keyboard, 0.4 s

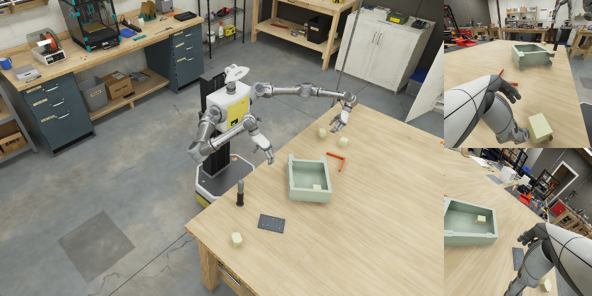R 220 1245 1284, 0 100 0, 71 0 -71, 104, tips 9 -10 133, 25 112 135, 7 113 135, -11 113 131. L 783 1456 1792, -54 84 6, 6 -3 100, 64, tips 12 -11 134, 25 -91 135, 7 -91 135, -11 -44 71. Base. Camera 1554, -1 68 74, 100 1 0

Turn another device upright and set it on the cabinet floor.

L> d1 f3 w19 k1 j1 thumb 0 1 0
